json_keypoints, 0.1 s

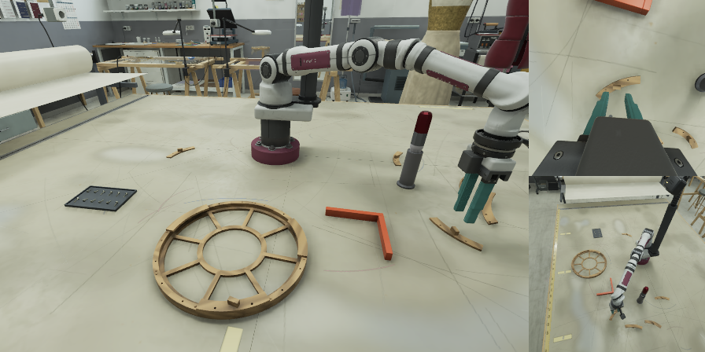R 344 460 63, 0 0 -100, -99 -11 0, 30. Camera 882 136 418, -85 -17 -49, -19 98 -1
{"arm": {"points": [343.3, 459.9, 183.0, 368.2, 462.6, 63.1, 318.9, 457.0, 63.0]}}

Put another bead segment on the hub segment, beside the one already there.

{"arm": {"points": [343.3, 459.9, 182.0, 368.2, 462.6, 62.1, 318.9, 457.0, 62.0]}}
